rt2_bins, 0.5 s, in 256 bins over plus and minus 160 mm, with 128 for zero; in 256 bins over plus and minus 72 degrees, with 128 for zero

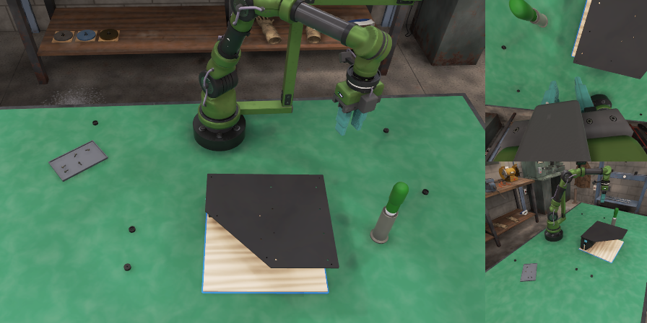R 310 293 308, 0 -1 -100, 36 -93 0, 34. Camera 1041 -29 1005, -67 7 -74, 8 100 3

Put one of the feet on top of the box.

0 122 201 61 130 123 169 163
